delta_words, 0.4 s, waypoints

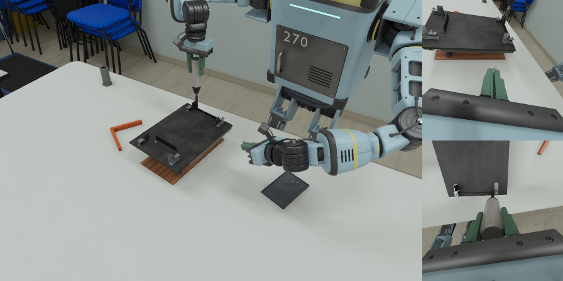R -39 559 1002, 0 100 0, -89 0 45, 33. L 131 674 724, -51 50 70, 81 0 59, 2. Base. Camera 826, 2 67 74, 100 -3 0

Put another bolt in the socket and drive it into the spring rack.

R right 7 up 63 near 8 cw 1 close 32 L right 1 down 1 away 1 close 1 B500500500
